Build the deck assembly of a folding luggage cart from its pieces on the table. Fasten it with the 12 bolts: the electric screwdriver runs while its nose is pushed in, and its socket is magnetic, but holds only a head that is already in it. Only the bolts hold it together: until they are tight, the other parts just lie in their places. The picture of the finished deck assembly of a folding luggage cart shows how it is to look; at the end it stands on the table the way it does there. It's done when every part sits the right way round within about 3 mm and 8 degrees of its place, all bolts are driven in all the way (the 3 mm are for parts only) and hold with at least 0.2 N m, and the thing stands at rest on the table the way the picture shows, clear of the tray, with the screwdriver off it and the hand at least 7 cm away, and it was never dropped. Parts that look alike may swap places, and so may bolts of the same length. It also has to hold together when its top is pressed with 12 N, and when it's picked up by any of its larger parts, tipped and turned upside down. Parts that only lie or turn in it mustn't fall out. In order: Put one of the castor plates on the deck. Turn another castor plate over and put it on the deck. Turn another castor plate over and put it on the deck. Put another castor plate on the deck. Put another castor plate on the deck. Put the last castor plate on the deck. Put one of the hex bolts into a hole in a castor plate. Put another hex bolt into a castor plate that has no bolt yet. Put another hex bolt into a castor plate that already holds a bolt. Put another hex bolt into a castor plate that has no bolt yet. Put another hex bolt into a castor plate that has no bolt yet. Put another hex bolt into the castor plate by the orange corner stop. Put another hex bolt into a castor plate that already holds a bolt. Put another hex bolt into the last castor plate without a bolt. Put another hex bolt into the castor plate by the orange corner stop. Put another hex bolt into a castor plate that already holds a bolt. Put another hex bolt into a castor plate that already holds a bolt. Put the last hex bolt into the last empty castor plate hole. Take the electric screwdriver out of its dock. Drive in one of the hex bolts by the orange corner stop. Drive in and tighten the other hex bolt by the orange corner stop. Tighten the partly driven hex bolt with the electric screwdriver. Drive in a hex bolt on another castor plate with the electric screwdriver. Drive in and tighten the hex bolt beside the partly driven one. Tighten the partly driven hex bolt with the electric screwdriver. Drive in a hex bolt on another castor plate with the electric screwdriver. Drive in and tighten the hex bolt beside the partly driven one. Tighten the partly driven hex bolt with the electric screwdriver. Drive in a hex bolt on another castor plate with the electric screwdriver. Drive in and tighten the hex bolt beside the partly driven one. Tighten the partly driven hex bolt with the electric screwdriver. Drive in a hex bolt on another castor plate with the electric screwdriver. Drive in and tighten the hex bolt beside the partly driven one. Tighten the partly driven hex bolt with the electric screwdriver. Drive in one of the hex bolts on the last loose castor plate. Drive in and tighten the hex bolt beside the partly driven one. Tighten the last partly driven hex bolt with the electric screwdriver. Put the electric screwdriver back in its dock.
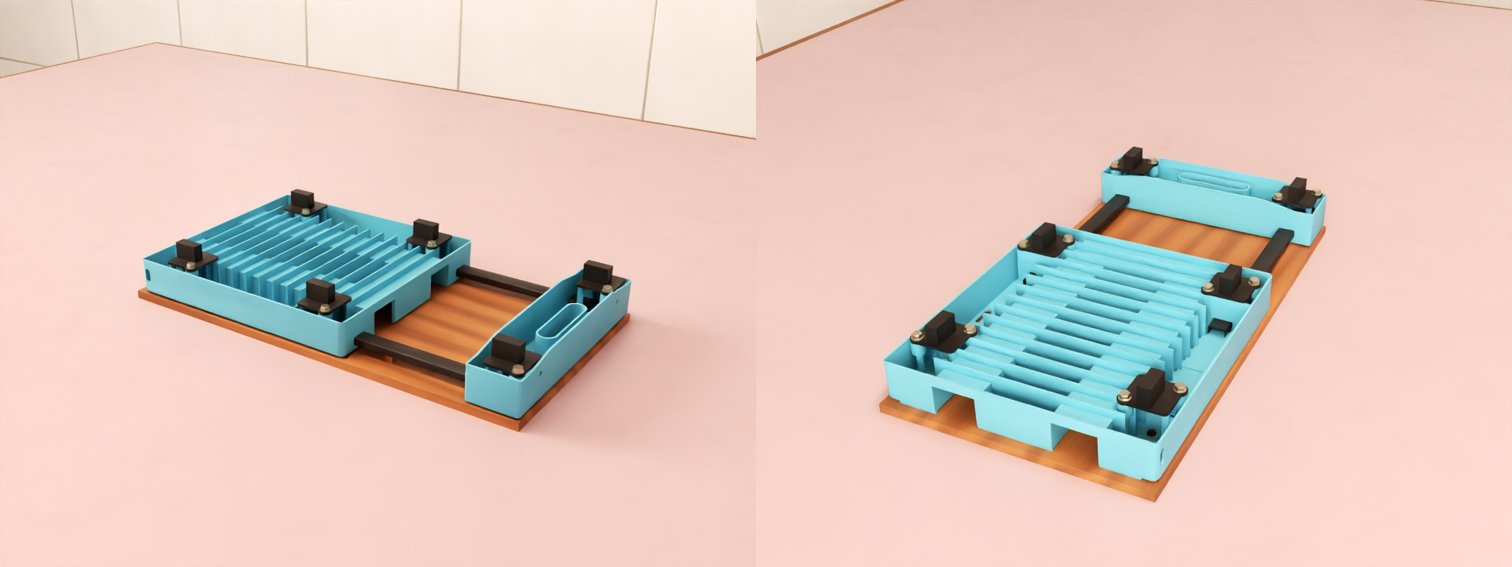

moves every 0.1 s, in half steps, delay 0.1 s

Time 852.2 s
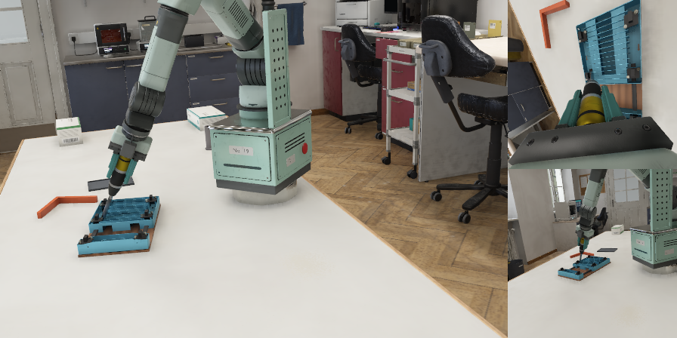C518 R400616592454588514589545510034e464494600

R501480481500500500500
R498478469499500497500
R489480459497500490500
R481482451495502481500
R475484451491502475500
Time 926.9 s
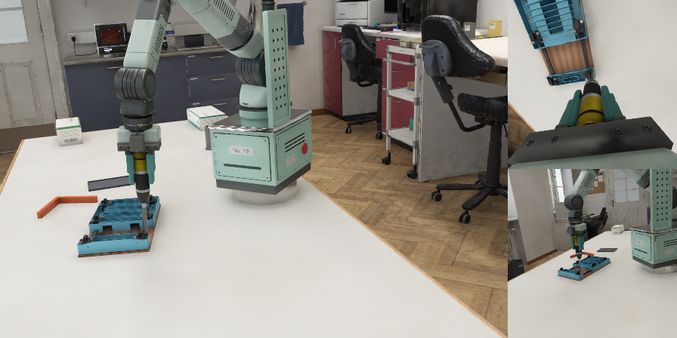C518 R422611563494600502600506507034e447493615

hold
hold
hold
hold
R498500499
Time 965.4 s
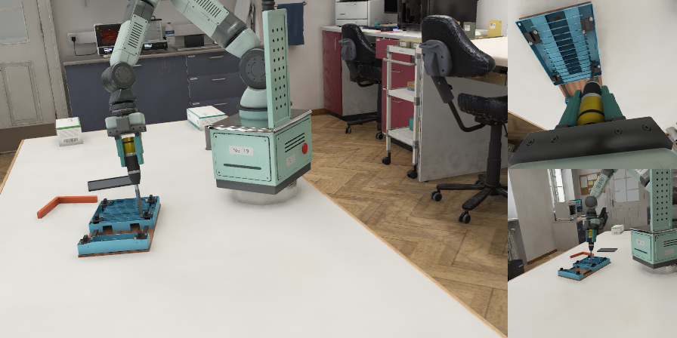C518 R408612603510596473599491507034e432493662

R500498500498500499500
hold
hold
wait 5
R500500500
R502502501
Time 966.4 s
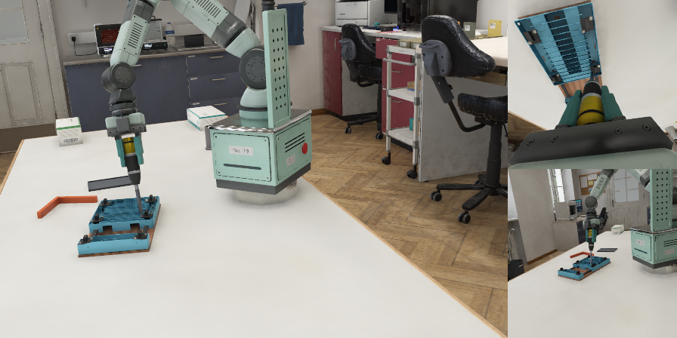C518 R408612603511595472599491507034e432493663

R502502501
R500502500
hold
R501500498
R501500498
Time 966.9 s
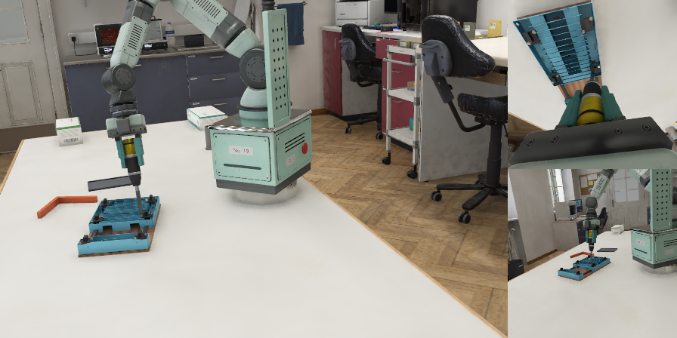C518 R408613603511595472599491507034e431494663

R501502498
hold
hold
hold
hold
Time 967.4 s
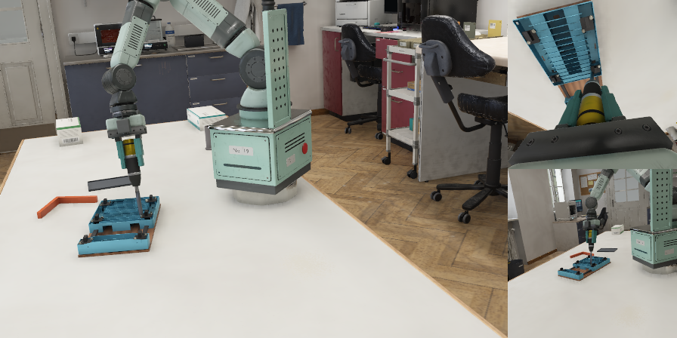C518 R408613603510595472599492507034e431494663

Re495506507
hold
hold
hold
hold
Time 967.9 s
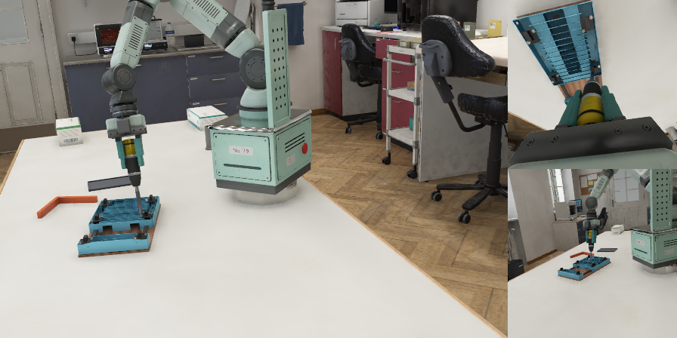C518 R408613603510595472599492507034e431494663

hold
R500500500503498499500
R497500497503498497500
R495500491506498496500
R493498486511498494500
R492498484514498493500
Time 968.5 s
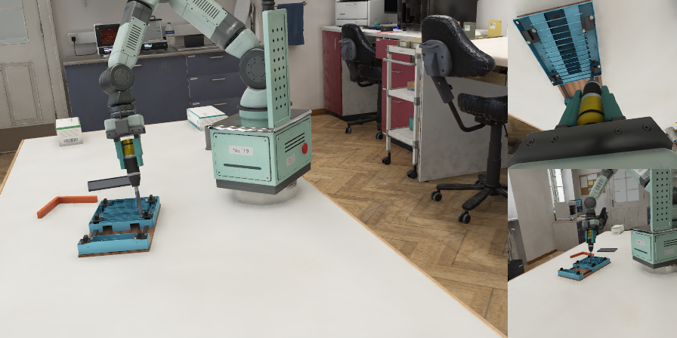C518 R407613602512596474599490508034e430495662

R492498484512500492500
R494498489509500495500
R497498492506498496500
R497500497503500497500
hold
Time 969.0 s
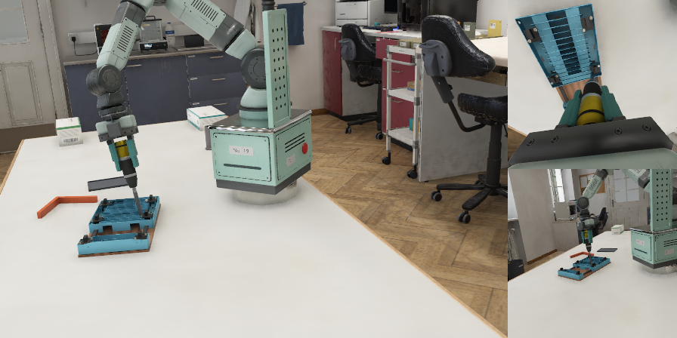C518 R405612599518597484598483508034e428497655

R500502500
R501504498
R501506498
hold
R502506501
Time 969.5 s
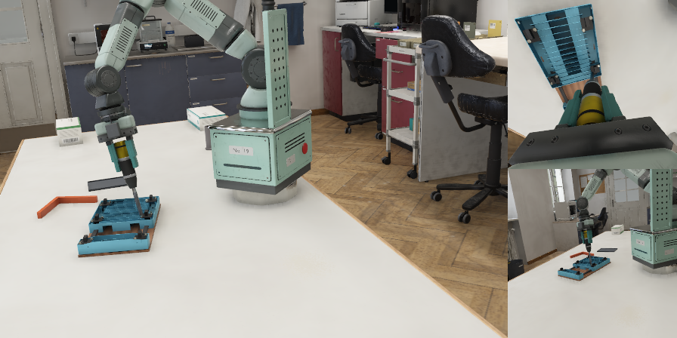C518 R405613599519597485598482507034e428498654

hold
hold
hold
R501502498
R501500498
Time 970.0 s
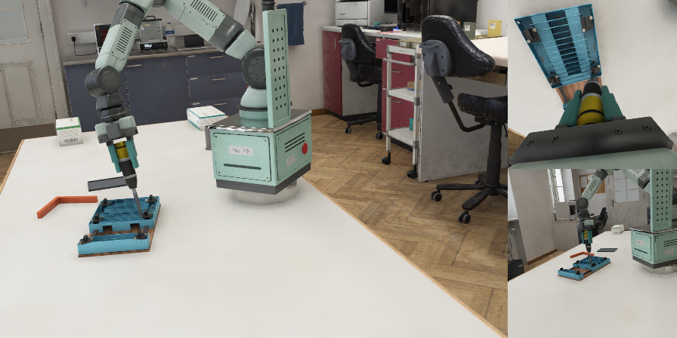C518 R405613599518597485598483507034e428498654

hold
R500500500
hold
hold
hold
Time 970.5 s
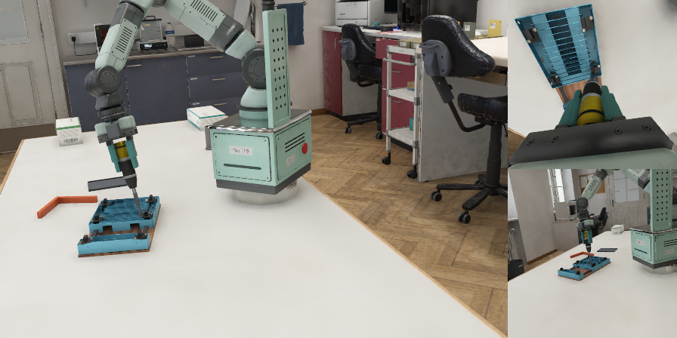C518 R405613599518597485598482507034e428498654

hold
hold
hold
hold
hold
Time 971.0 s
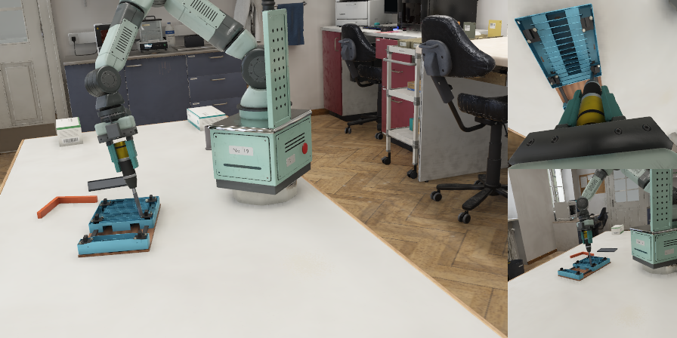C518 R405613599518597485598482507034e428498654

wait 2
R503498499
R506498496501500503500
R509498493504500506500
R513498488507500509500
R516498487509500510500
R519498486510500513500
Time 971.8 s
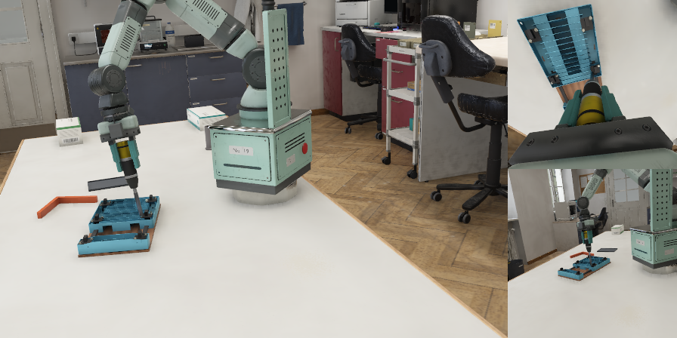C518 R407612597514598488599487507034e431495650

R519500486510500513500
R519500486510500513500
R513502488509500510500
R509502493504498506500
R505504498501500503500
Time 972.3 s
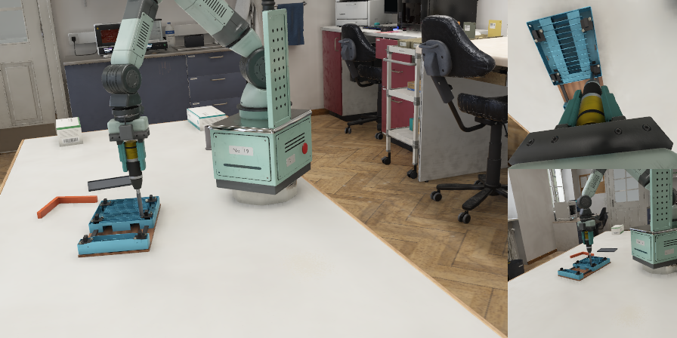C518 R411612594501600498600499506034e438490638

R502506501
R500506500500500500500
hold
hold
hold
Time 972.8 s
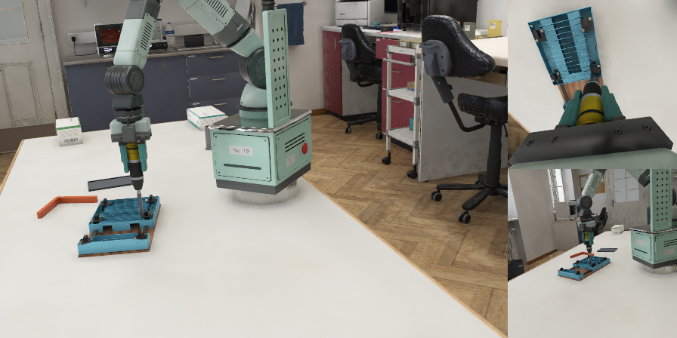C518 R412612594500600499600500506034e439489636

R500506500
hold
hold
hold
hold
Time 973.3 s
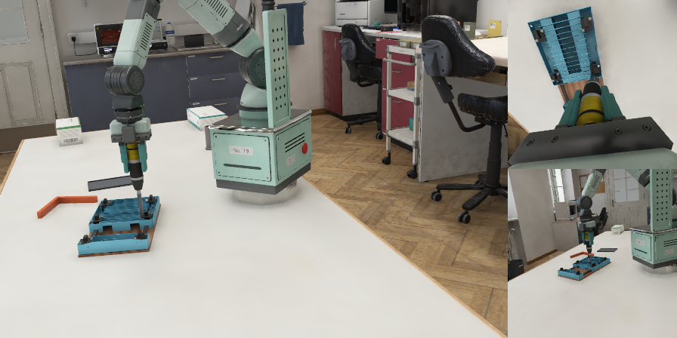C518 R412612594500600500600500506034e439489636

hold
hold
hold
hold
hold
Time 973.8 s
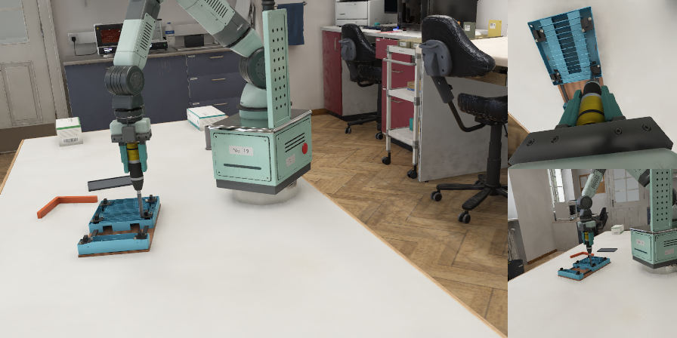C518 R412613594500600499600500506034e439489636

hold
hold
hold
hold
hold
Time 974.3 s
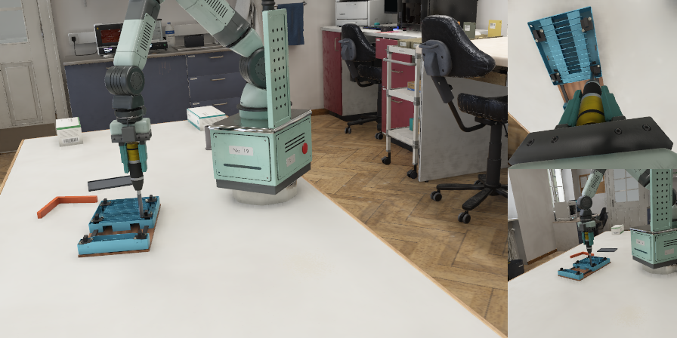C518 R412613594500600499600500506034e439490636

hold
hold
R500500500
R500498500
hold
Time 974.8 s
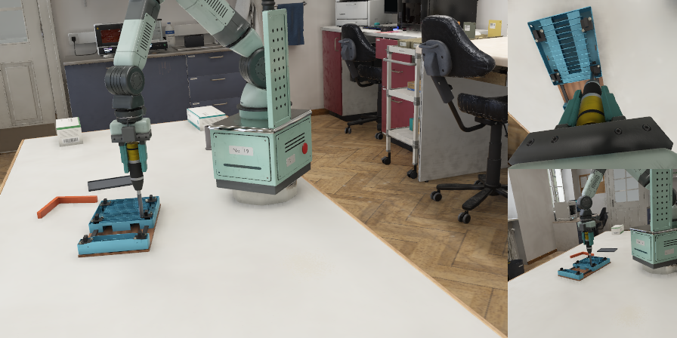C518 R412612594500600499600500506034e439489636

hold
hold
R500500500
hold
hold
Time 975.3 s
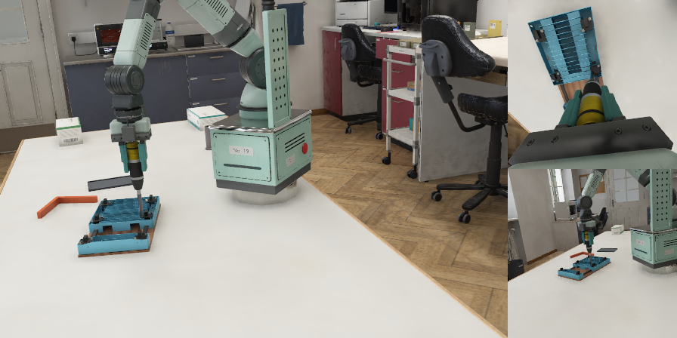C518 R412612594500600499600500506034e439489636

hold
hold
hold
hold
hold
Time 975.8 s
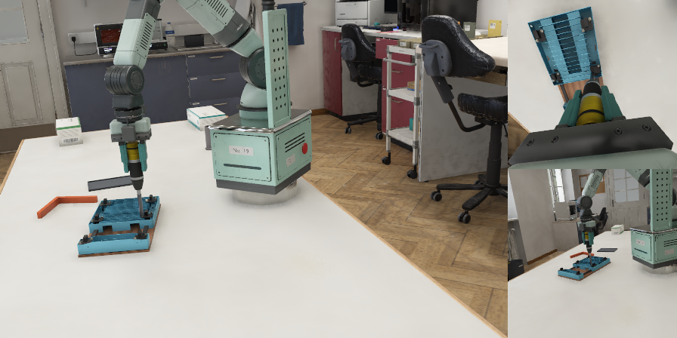C518 R412612594500600499600500506034e439489636

hold
hold
hold
hold
hold
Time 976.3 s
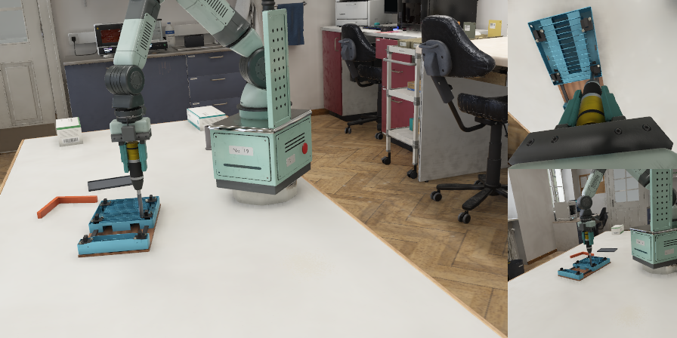C518 R412612594500600499600500506034e439489636

hold
hold
hold
hold
hold
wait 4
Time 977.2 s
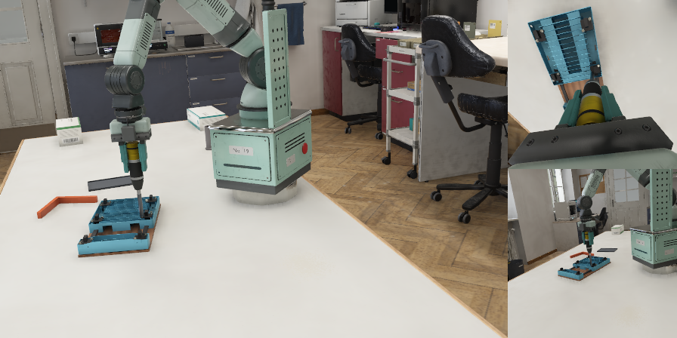C518 R412612594500600499600500506034e439489636

hold
hold
hold
hold
hold
